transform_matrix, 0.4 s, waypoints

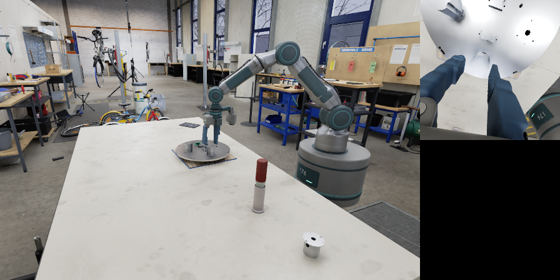R 584 -251 104, 0 0 -100, -100 -7 0, 49. Base. Camera 1075 826 530, -37 -87 -33, -92 39 1
matrix: 0.069 -0.998 0.004 0.584 -0.998 -0.069 0.001 -0.251 0.000 -0.004 -1.000 0.104; gripper: 0.049
base: 0.000 0.000 0.000

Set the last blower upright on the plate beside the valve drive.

matrix: 0.069 -0.998 0.001 0.584 -0.998 -0.069 -0.001 -0.251 0.001 -0.001 -1.000 0.119
